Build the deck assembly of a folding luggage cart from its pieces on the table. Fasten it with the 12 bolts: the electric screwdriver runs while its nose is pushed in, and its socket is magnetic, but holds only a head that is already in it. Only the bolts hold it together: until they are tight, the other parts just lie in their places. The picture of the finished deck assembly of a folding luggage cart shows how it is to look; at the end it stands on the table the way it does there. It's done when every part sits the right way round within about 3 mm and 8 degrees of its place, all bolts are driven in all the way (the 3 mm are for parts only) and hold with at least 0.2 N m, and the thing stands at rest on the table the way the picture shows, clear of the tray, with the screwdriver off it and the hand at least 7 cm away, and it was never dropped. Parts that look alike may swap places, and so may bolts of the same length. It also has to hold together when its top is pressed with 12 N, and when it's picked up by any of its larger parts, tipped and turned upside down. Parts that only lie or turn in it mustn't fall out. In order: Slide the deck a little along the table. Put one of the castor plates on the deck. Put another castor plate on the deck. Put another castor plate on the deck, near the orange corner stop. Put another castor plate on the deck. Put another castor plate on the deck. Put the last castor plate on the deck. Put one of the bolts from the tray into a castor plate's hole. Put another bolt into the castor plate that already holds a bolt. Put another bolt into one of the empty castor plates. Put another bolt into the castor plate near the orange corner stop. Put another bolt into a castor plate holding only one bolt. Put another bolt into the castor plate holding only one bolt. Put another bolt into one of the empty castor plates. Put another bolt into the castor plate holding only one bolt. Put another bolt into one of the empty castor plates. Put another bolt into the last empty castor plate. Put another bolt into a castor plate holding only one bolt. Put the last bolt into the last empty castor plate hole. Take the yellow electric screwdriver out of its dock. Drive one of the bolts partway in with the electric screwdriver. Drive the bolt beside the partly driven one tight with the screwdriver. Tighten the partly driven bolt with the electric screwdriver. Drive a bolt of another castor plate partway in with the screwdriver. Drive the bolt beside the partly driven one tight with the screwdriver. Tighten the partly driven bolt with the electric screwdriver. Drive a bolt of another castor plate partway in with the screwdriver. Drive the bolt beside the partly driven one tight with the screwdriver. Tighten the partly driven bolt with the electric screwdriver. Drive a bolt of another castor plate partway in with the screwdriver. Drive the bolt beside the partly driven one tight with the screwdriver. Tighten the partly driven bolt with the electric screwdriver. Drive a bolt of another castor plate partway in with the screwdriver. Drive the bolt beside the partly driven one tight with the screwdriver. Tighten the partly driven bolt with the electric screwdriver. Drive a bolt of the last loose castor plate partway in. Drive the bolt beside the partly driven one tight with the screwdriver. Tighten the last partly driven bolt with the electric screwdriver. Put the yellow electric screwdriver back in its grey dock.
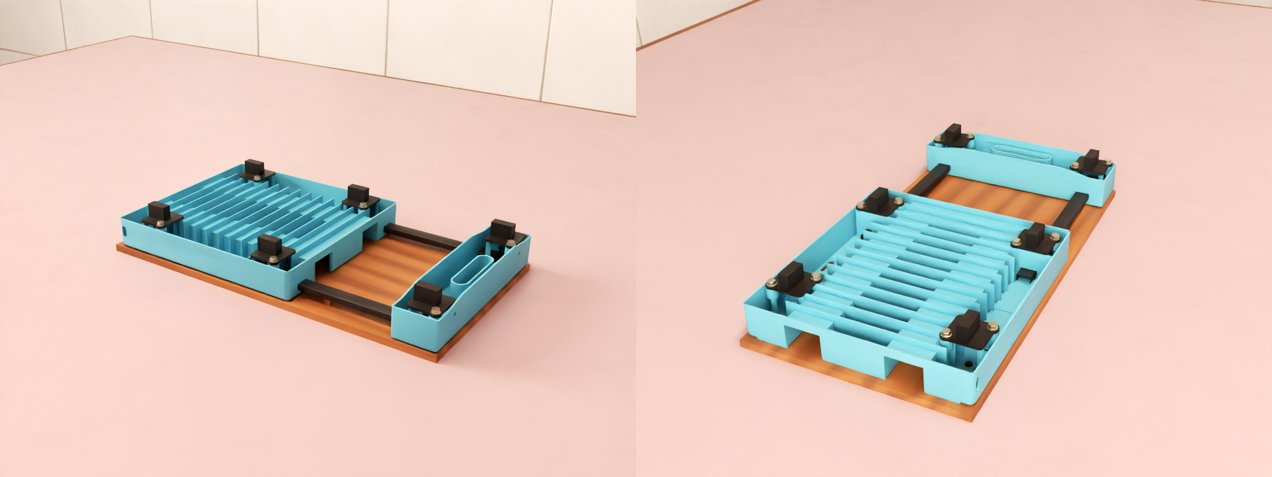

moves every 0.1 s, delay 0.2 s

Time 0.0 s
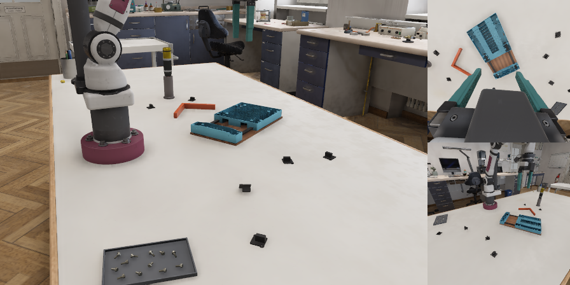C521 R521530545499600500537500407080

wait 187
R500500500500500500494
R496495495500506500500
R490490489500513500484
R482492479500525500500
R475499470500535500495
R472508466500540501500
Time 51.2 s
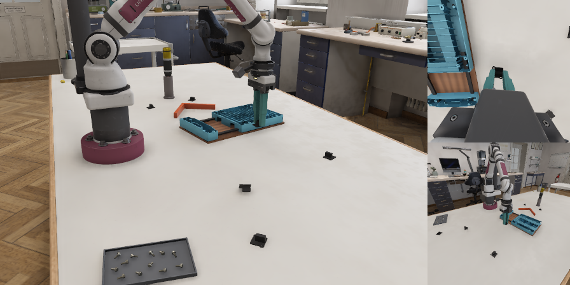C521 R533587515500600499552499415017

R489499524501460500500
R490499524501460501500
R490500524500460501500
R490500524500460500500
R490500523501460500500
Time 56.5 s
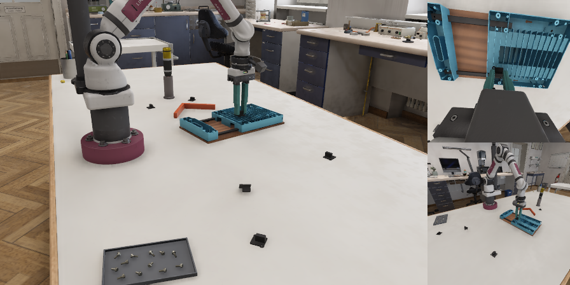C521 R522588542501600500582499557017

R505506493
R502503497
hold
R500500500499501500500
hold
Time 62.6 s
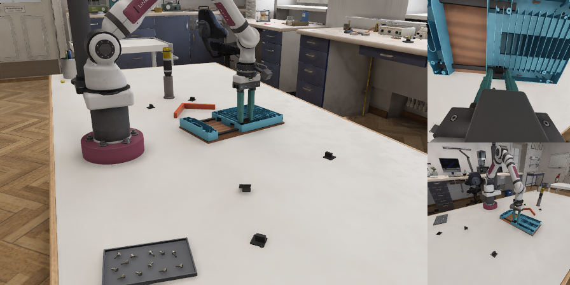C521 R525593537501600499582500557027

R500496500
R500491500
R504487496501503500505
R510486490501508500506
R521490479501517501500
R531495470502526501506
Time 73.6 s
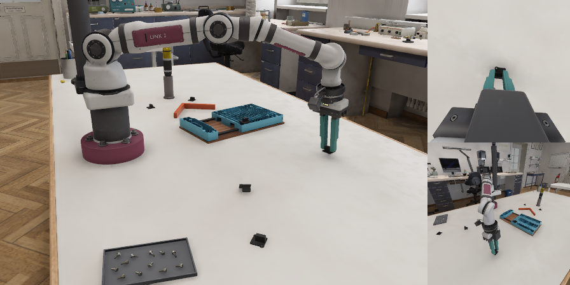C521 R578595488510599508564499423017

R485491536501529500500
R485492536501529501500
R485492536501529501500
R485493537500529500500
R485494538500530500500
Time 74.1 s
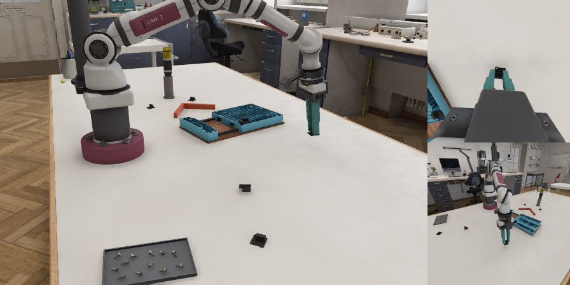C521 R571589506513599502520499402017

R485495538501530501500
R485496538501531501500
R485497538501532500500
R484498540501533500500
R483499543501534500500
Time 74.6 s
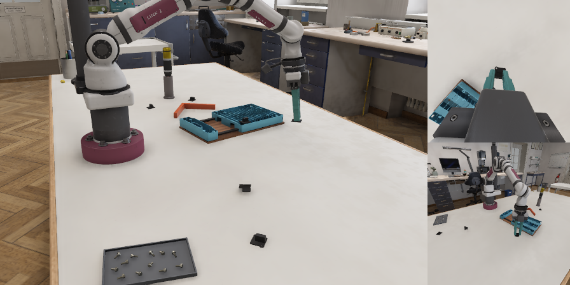C521 R563587524512599495471499404017

R483500543501534500500
R485504535501528500500
R490507525501519500500
R495506513501510500500
hold
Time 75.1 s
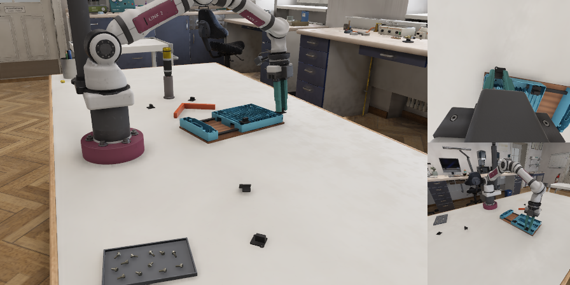C521 R554587546508599489421500439017

hold
hold
R500500500
hold
hold
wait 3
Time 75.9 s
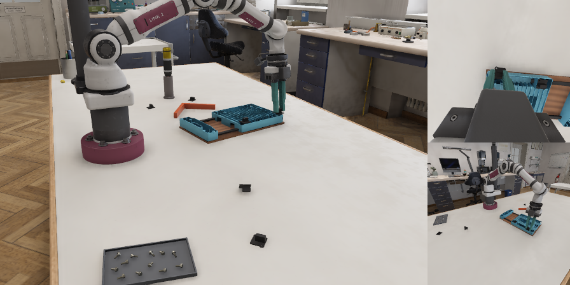C521 R554588548507599490418500443017

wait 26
R499500501
R496501506
R492503512
R491506513
R492508511
R496506506
hold
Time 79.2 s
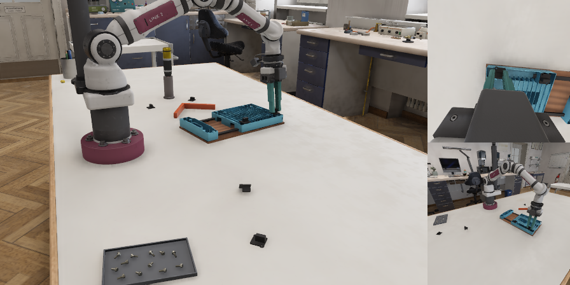C521 R551590553507599489418500443017

hold
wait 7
R500501500
R499502500
R499502501
R500502501
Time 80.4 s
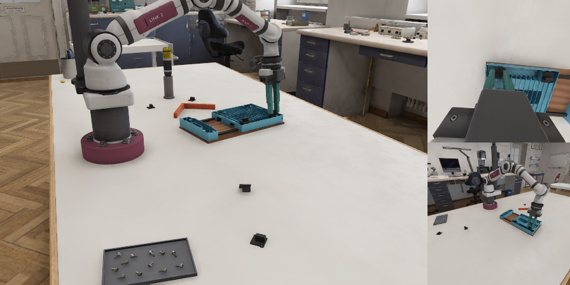C521 R550591554507599490418500443017

R500502500
hold
R500501500
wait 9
R500500500
R501498499
R501497499
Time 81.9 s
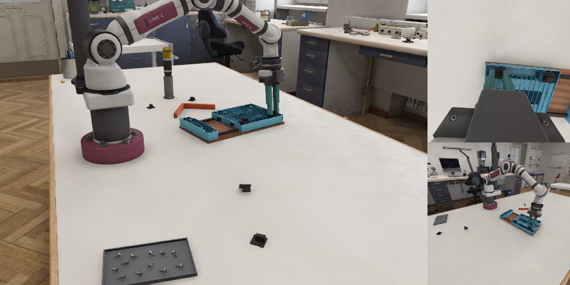C521 R550592554507599490418500443017

hold
hold
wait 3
R500500500499501500500
hold
R500500500500500500500
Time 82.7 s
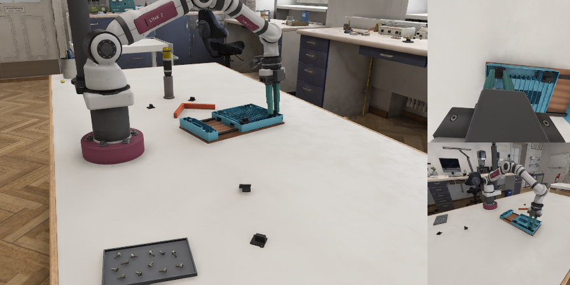C521 R550591554507599490418500443017

hold
hold
R500501501
R500502501
hold
R500501500
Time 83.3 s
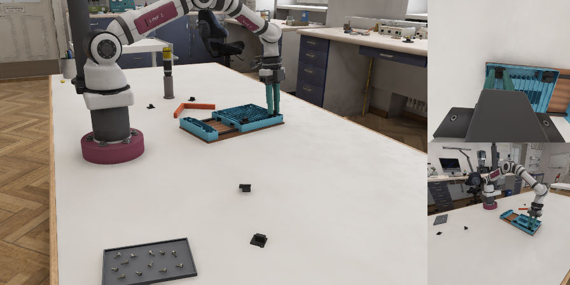C521 R550591554507599489418500443017

R500501500
R500501500
R500501500
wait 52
R500501500500500500510
hold
hold
hold
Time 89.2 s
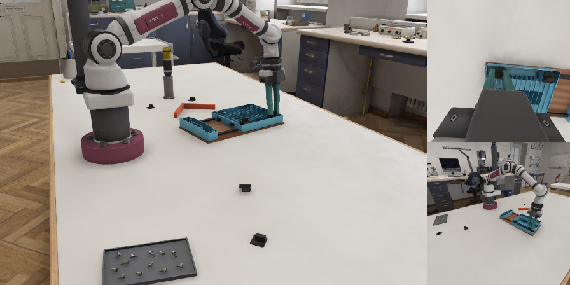C521 R550592554507599489418500443018

R500499500
R500495500
R499490501500499500500
R494487506500495501500
R487487514500488501505
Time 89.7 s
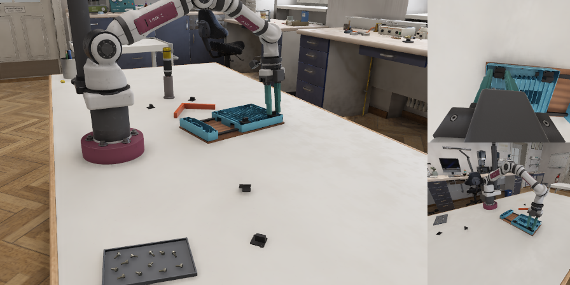C521 R550591554507599489418500443027

R475492526501479501500
R465498536501471502508
R461500540501467502500
R459499542501465503503
R459499542501466503500
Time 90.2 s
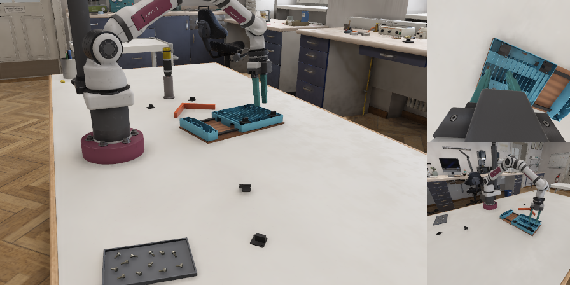C521 R538587566509599493442499419035

R459500542501466503500
R459501542501466503500
R459502541500466504503
R459503540500466504500
R459503540500466503500
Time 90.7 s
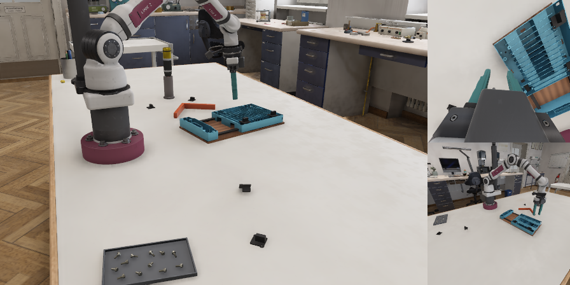C521 R517587588508600499500499400041

R460503541500466503500
R460503541499466503500
R459504541499466503500
R459505540499467502500
R460505539499467502500
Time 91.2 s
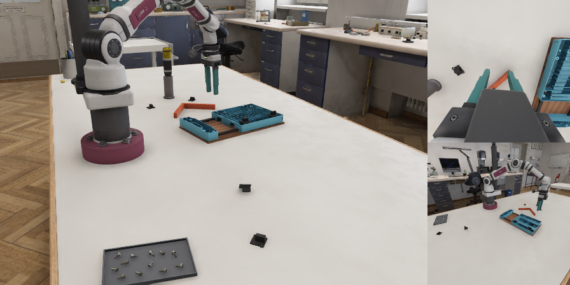C521 R496588608503600500558498418041

R463505537499469502500
R473510527500478502500
R485514516500487501500
R494511508
hold
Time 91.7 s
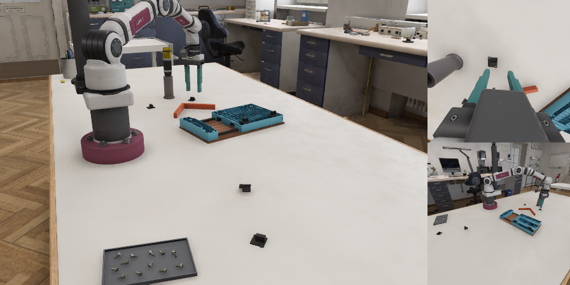C521 R479592625500600498590499456041

hold
hold
hold
hold
hold
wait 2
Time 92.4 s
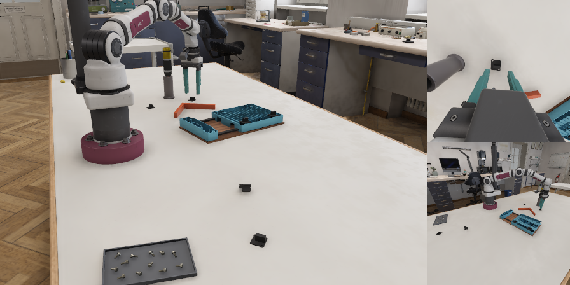C521 R478593627500600498591499458041

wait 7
R500500500500500500497
R499505503
R499512507500501500500
R499515507500501500497
R499514504
R499510501501500500497
hold
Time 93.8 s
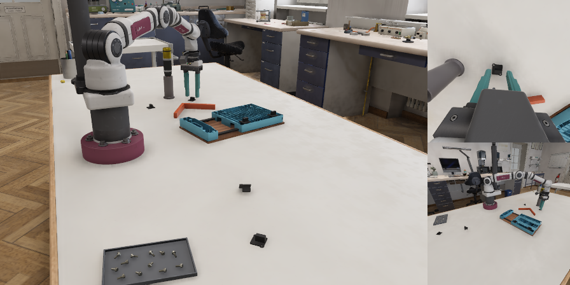C521 R478598629500600498590499457035

hold
hold
hold
R500500501500500500497
hold
R500500500500500500497
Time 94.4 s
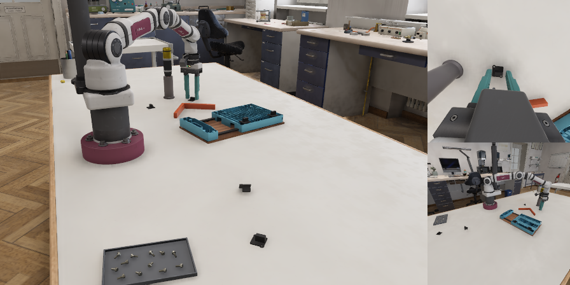C521 R478600629500600499590499457032

hold
R500500500500500500497
hold
R500500500500500500497
hold
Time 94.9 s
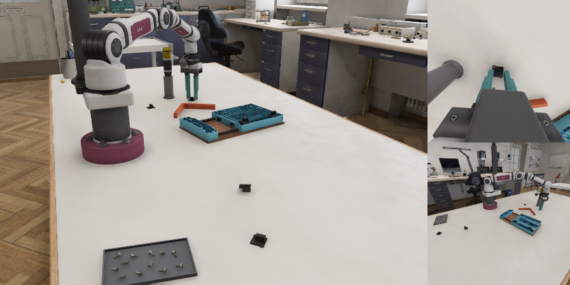C521 R478600629500600499590499457023

R500500500500500500497
hold
R500501500500500500497
hold
R500500500500500500497
hold
hold
hold
R500500500500500500497
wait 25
R501495498500499500500
R502484495500497500500
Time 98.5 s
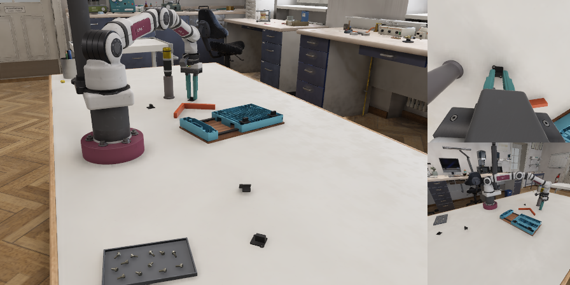C521 R478600629500600499590499457017

R507477486500492500500
R514478469499484500500
R519483456499477500500
R521487450499473500500
R522489448499473500500
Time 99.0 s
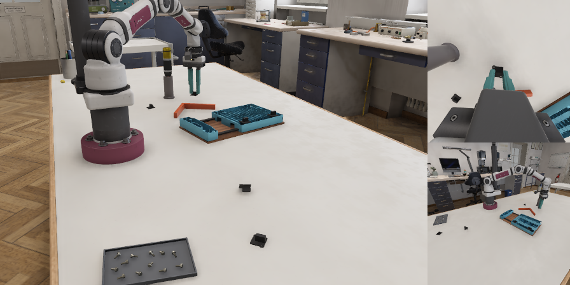C521 R482591620501600499596499473017

R522490447498473500500
R521492447498473500500
R522495447498474500500
R522497447498475500500
R522498447498475500500
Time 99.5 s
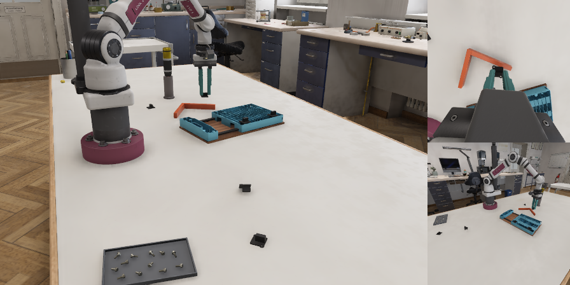C521 R493586593501600500598499521017

R520500453498477500500
R515505465499483500500
R509507478499490500500
hold
R501501497
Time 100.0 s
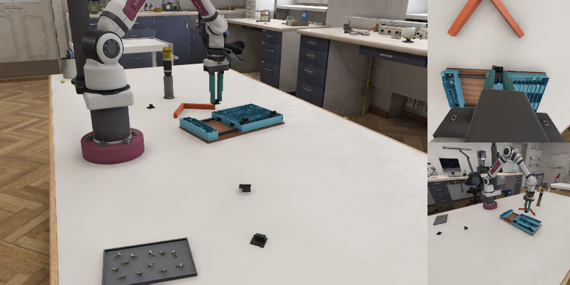C521 R503587571501600501584499555017

R501500499499500499500
hold
hold
hold
hold
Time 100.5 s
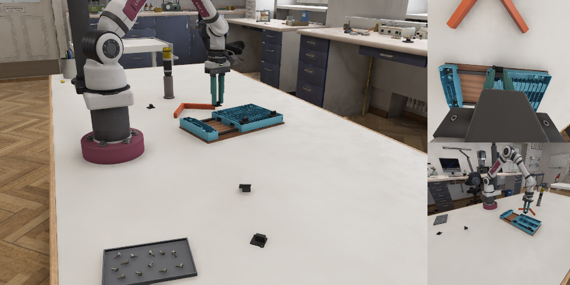C521 R503587569502600499583499556017

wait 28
R501501499
R504503493
R508505487
R508507486
R506508490
R503505495
hold
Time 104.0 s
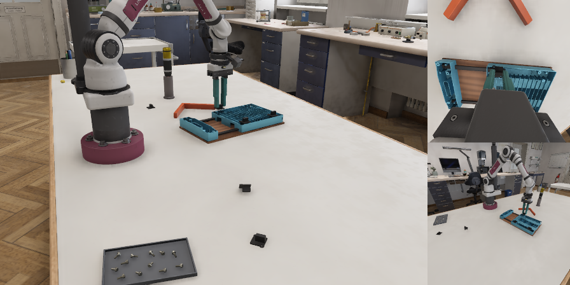C521 R506590565501600499583499556017

hold
R500500500
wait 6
R500501500
R500502500
hold
R501501500
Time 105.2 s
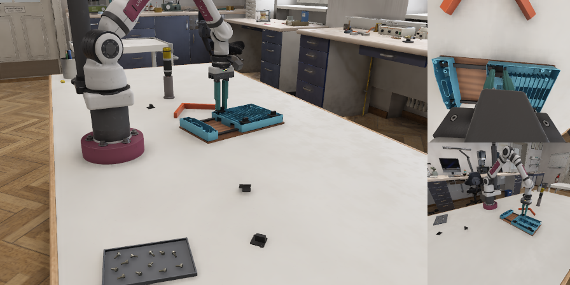C521 R507591564502600499583499556017

R501501500
R500501500
hold
hold
hold
hold
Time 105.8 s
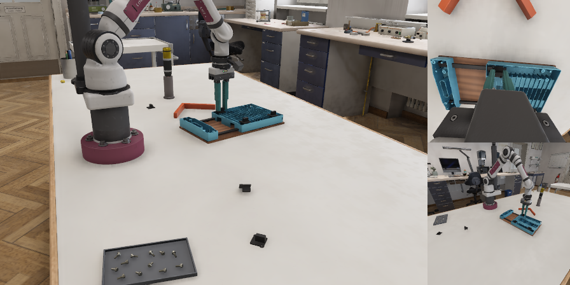C521 R507592564502600499583499556017

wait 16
R500501500500499500510
hold
hold
hold
hold
R500496500
R500492500
R495488503500504500505
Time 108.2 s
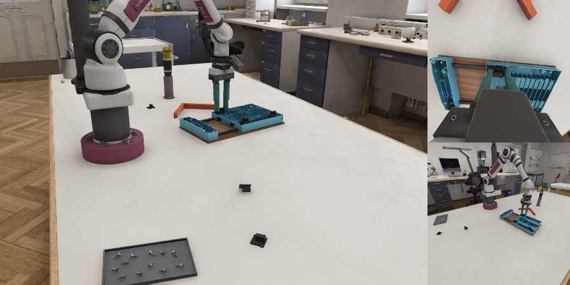C521 R507592564502600499582499557027

R487486508500510500506
R475489515500517501500
R463495521500525501504
R455499524500530500500
R452501526501532500503
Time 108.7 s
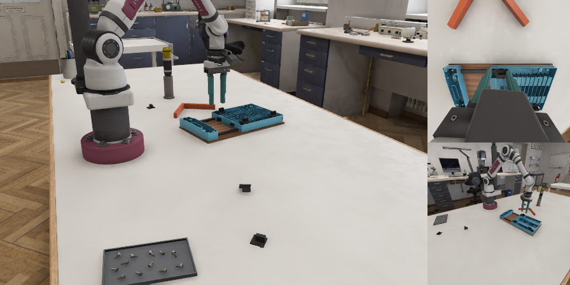C521 R501586567501600499589499545033

R452502527501533501500
R451502527501533501500
R450503527501533501500
R451503527501533502500
R452504527501533502500
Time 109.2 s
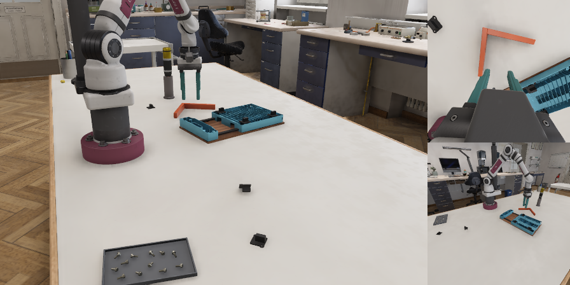C521 R477586580502600498599498490040

R451505527501533501505
R450506528501533501500
R450506527501533501497
R460509522501527501500
R475514515502517502500
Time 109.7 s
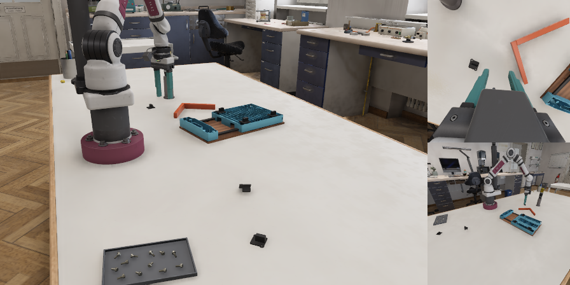C521 R452589594501600498577498436045

R487513508502509502500
hold
hold
hold
hold
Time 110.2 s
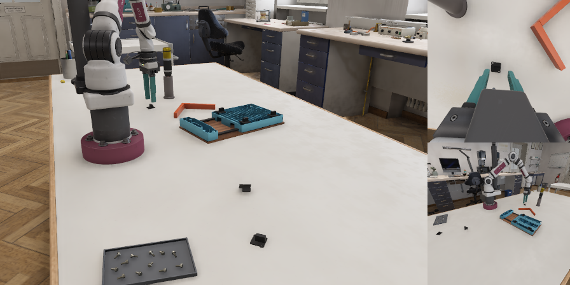C521 R439594601500600499555499417042

hold
hold
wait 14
R500500500500500500497
R500505502
R499512504500500500497
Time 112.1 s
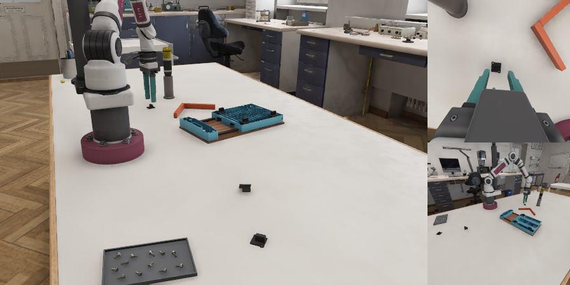C521 R439594601499600499555500417042

R499515503
R499514501500500500497
R500509500
R500504500500500500496
hold
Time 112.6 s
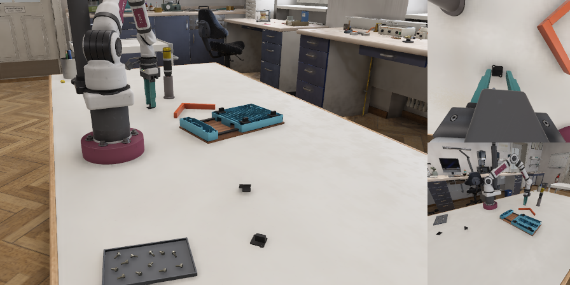C521 R439599602499600499555499417034

hold
R500500500500500500497
hold
R500500500500500500497
hold
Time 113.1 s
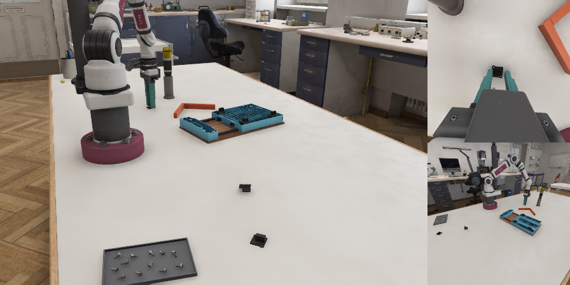C521 R439600602499600499555499417027

R500500500500500500497
hold
R500500500500500500497
hold
R500500500500500500497
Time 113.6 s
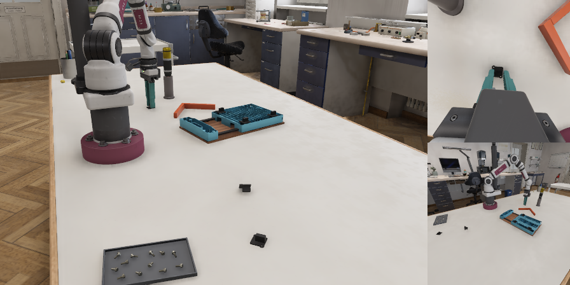C521 R439600602499600499555499417018

hold
R500500500500500500497
hold
R500500500500500500497
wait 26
R500499500
R501492498500498500500
R503482495500495500500
R510478486500486500500
R519481473500475500500
R524486464499467500500
